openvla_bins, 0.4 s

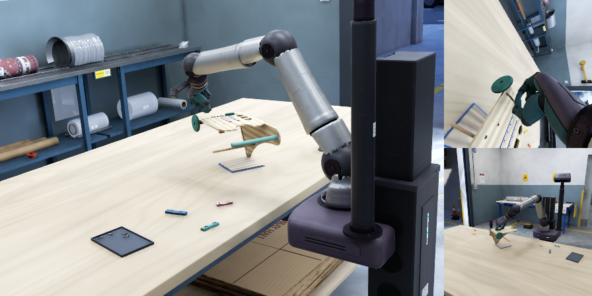R -51 -123 1959, 49 73 47, -50 -21 84, 0, tips 18 40 106, 19 52 108, 6 45 63, -10 43 56, -22 42 51. Base. Camera 622, -6 -96 -28

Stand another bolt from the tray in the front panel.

131 131 133 128 128 128 0 128 128 128 128 128 128 128 128 128 128 128 128 128 128 128 128 128 128
